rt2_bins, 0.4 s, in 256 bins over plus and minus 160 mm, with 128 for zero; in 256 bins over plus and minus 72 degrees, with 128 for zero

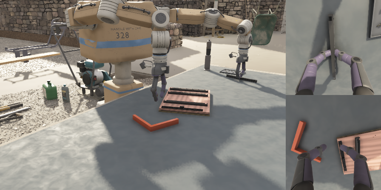R 485 -136 838, 0 0 -100, -40 92 0, 36, tips 0 -27 146, 0 26 147. L 392 613 777, -1 0 -100, -11 99 0, 2, tips 0 9 144, 0 -10 145. Base. Camera 1257 -817 1196, -75 58 -33, 61 79 0

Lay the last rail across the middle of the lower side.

0 126 132 158 133 126 126 181 128 128 128 128 128 128 131 120 166 127 127 128 255 128 128 128 128 128 128 128 128 128
